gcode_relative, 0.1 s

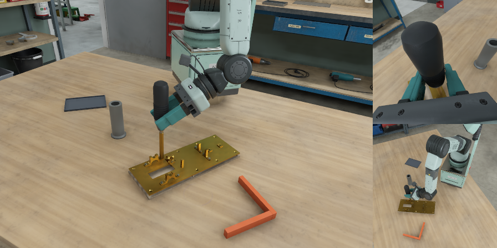R 268 383 150, 85 0 -53, 2 -100 2, 41. Camera 400 960 506, -28 -80 -53, -95 31 4

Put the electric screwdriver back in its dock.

G91 G1 X0.0 Y0.0 Z0.0 A0.0 B0.0 C0.0 S1.4
